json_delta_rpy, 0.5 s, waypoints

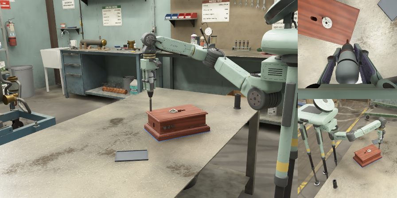R 787 88 1016, 0 0 -100, 30 95 0, 35. Base. Camera -55 1309 1359, 55 -79 -27, -82 -57 -3

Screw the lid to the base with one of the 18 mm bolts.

{"arm": {"position": {"x": 0.3, "y": 0.4, "z": -3.3}, "rotation": {"roll": 0.1, "pitch": 0.2, "yaw": 0.0}, "grip": 0.21}, "base": {"forward": 0.3, "left": -0.3, "turn_left": 0.0}}
